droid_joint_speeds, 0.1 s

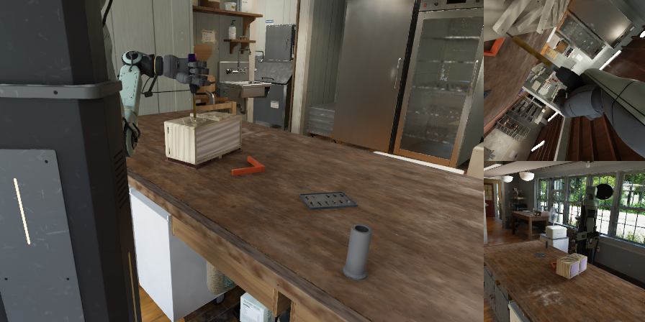R joints -3 21 111 -88 -93 -42, 509 -231 343, -58 -82 -3, 82 -58 -5, 0, tips 44 76 123, 27 48 79, 7 48 78, -13 44 72. Torso joints 593. Base. Camera -622 -312 425, 95 -3 -32, -3 -100 2

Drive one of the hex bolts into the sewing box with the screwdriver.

[0.03, -0.01, 0.00, 0.02, 0.02, 0.01, 1.00, 0.000, 0.000, 0.000, 0.015, 0.001, 0.000, 0.000, 0.000, 0.000, 0.000, 0.000, 0.000, 0.000, 0.000, 0.000, 0.00]
